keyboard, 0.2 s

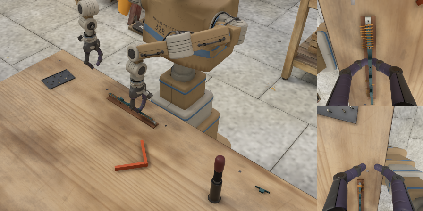R -329 1068 1489, 0 100 2, 66 -1 75, 18, tips 0 -18 146, 0 17 147. L -105 1134 1233, 0 100 1, -67 0 -74, 3, tips 0 9 146, 0 -10 146. Base. Camera 1178, -1 67 74, 100 1 0

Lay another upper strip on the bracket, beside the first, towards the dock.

L> z2 thumb 0 7 2 index 0 -9 3
